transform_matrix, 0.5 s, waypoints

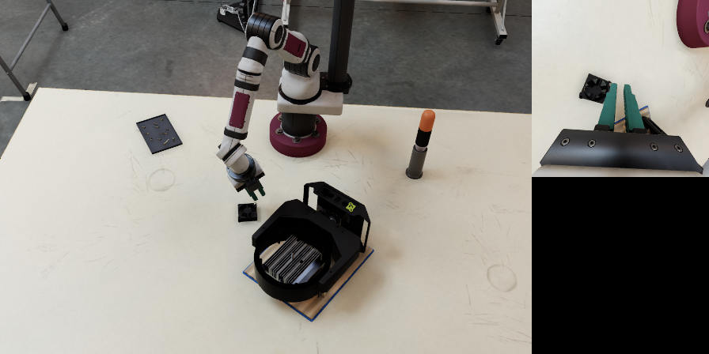R 279 -92 52, -31 20 -93, -49 80 34, 12. Camera 1338 30 1267, -68 -6 -73, -9 100 0
matrix: -0.814 -0.493 -0.307 0.279 -0.563 0.801 0.205 -0.092 0.145 0.339 -0.929 0.052; gripper: 0.012

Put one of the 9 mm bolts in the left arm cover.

matrix: -0.449 -0.893 -0.032 0.285 -0.893 0.449 0.014 -0.091 0.002 0.035 -0.999 0.051
